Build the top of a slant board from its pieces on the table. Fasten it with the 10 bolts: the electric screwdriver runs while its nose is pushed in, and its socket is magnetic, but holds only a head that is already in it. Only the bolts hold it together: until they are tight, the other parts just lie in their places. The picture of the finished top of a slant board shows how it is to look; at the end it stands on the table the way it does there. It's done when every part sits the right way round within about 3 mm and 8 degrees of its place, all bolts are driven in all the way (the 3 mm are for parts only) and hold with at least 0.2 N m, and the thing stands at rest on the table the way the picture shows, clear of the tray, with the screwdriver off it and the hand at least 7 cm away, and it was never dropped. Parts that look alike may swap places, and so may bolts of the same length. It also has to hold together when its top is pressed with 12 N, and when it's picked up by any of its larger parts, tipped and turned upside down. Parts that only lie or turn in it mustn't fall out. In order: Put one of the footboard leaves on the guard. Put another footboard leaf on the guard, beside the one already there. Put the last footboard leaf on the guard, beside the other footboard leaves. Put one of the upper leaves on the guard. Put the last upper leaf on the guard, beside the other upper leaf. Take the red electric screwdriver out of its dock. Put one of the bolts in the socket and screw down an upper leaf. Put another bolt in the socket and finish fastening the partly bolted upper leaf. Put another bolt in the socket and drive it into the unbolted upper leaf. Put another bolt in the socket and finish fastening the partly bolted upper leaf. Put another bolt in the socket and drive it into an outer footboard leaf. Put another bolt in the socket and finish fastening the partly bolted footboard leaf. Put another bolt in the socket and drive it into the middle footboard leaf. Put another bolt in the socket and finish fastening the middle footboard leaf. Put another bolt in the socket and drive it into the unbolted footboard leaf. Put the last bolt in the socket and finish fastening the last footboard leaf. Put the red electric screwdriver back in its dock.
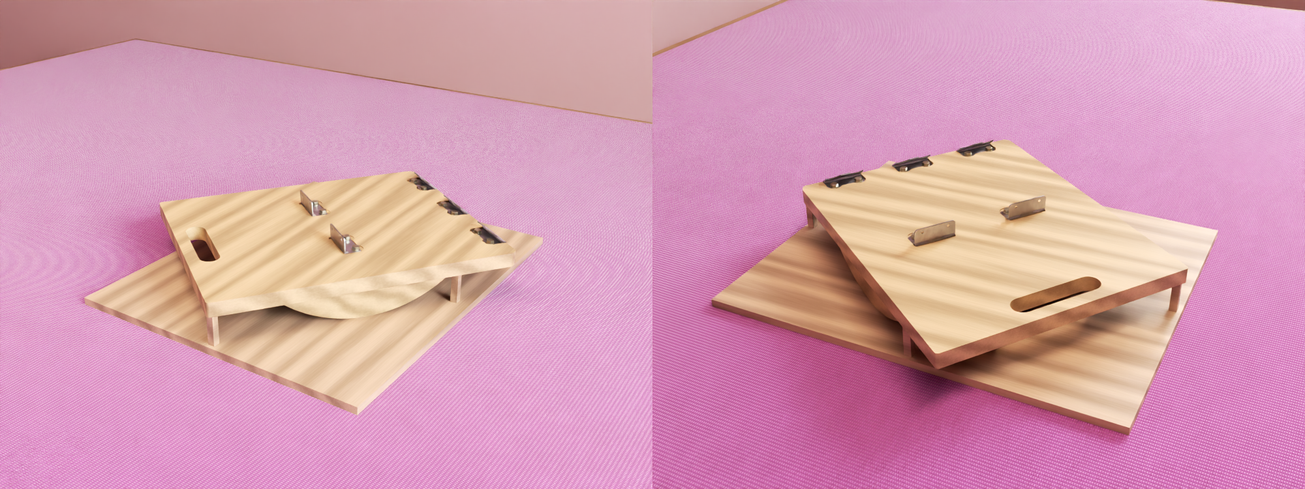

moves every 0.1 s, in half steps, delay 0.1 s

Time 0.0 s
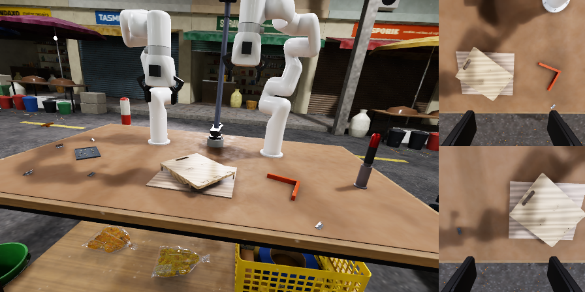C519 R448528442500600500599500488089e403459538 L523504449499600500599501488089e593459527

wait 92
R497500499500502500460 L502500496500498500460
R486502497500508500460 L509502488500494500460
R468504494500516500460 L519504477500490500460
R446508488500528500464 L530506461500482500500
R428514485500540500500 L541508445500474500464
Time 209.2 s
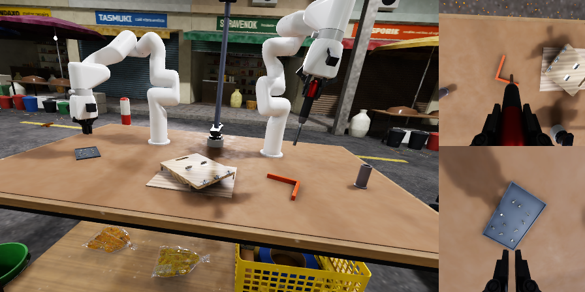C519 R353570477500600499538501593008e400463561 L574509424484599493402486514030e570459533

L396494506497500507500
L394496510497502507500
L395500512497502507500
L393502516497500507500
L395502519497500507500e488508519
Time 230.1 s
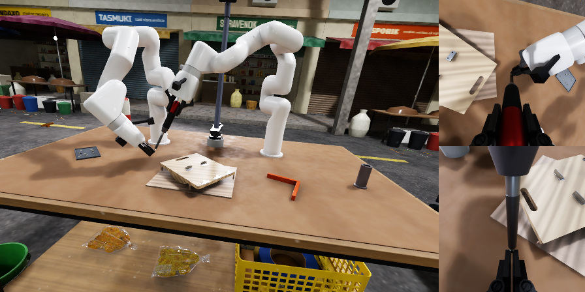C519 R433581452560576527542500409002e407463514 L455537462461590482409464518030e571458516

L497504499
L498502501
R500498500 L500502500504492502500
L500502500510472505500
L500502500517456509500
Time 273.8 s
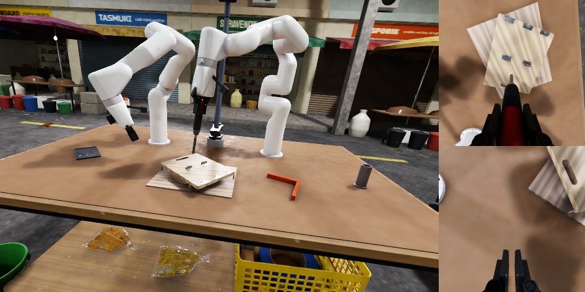C519 R408571470534593515544498410008e453467532 L486534450492599495453491412030e576458517

R425508578490496522500e513508564 L534524487504500491500
R422514568490496522500e480490563 L516522492501500495500
R417518557492498521500e459480555 L506516499
R414524543492498519500e442472532 L501506502
R412528532494496518500e434468514
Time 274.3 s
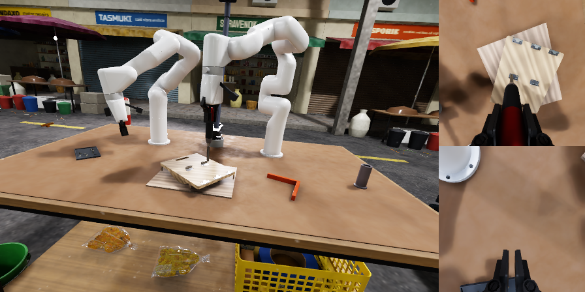C519 R388573489514599505547498412008e454468548 L494540446501600499453499412030e574458515

R439520518496498512500
R475508506e482492501
hold
hold
R500500500501500502500
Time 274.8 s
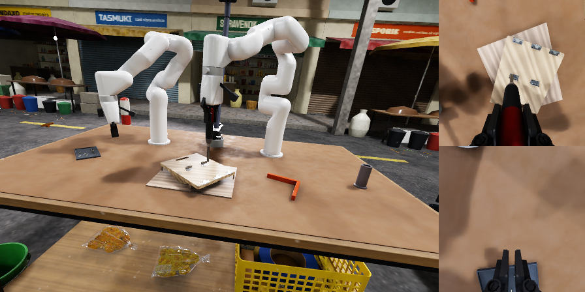C519 R376577494506600502549498413008e445464550 L494540446500600499453499412030e574458515

hold
hold
hold
hold
hold
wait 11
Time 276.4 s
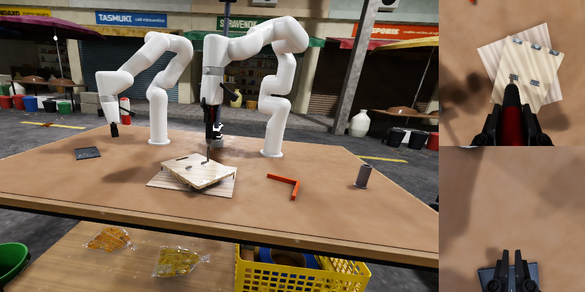C519 R376577494505600502549499413008e445464550 L494540446500600499453499412030e574458515

L500500500
L498504501
L498506501
hold
L500500500
L500502500
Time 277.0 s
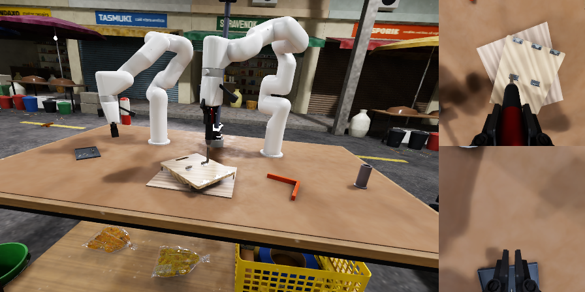C519 R376577494505600502549499413008e445464550 L494541446500600499453499412030e574458514

L501504502
L500504500
L500506500
L500504500
L500502500
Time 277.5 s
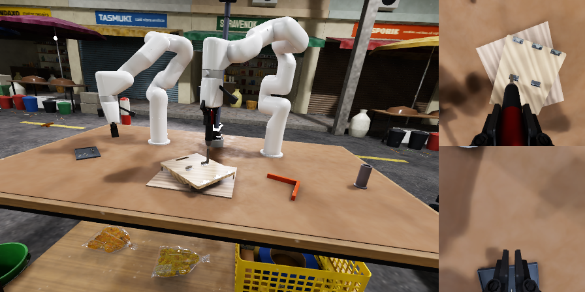C519 R376577494505600502549499413008e445464550 L494543446501600499453499412030e574458514

hold
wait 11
L500502500
L500504500
L501506502
L503508501
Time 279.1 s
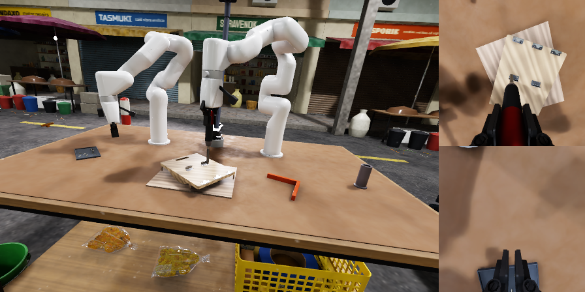C519 R376577494505600502549499413008e445464550 L494543446501600499453499412030e574458514

L503510501
hold
L501510502
L501510502
hold
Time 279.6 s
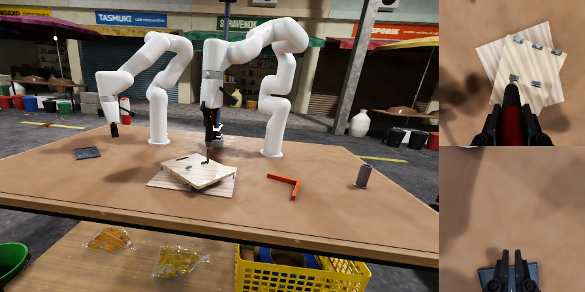C519 R376577494505600502549499413008e445464550 L494543446500600499453499412030e574458514

L501510502
hold
hold
L503510501
hold
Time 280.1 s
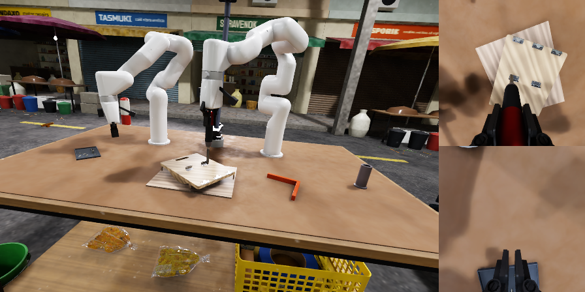C519 R376577494505600502549499413008e445464550 L494544446500600498453499412030e574458514

hold
hold
L501510502
hold
hold
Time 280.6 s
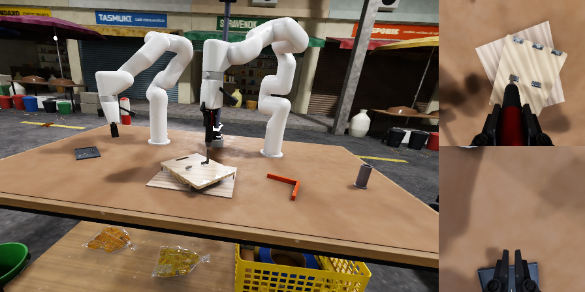C519 R376577494505600502549499413008e445464550 L494544446500600499453499412030e574458514

hold
L502510499
hold
hold
hold
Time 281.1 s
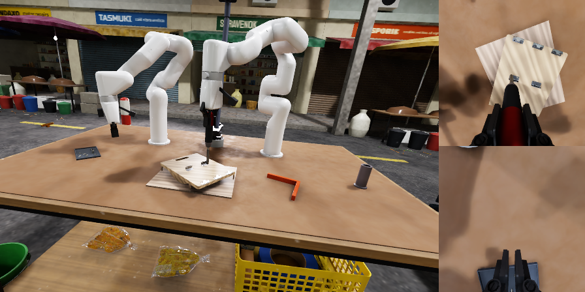C519 R376577494505600502549499413008e445464550 L494544446500600499453499412030e573458514

hold
hold
L501508502
hold
hold
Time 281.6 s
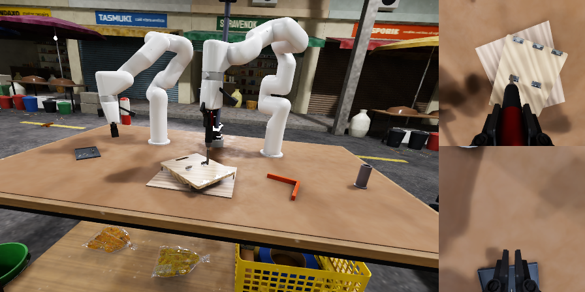C519 R376577494505600502549499413008e445464550 L494544446500600499453499412030e573458514

hold
hold
hold
hold
hold
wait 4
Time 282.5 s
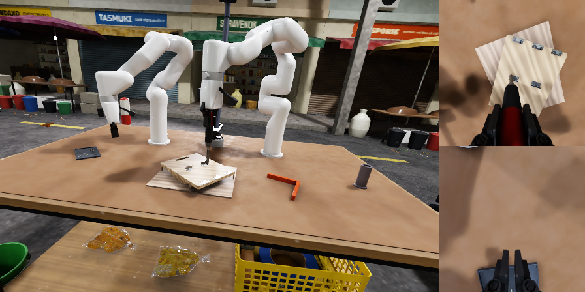C519 R376577494505600502549499413008e445464550 L494544446500600498453499412030e574458514

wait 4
L501506502500496500500
L501500502500492500500
L500494500500492500500
L500492500
L500490500
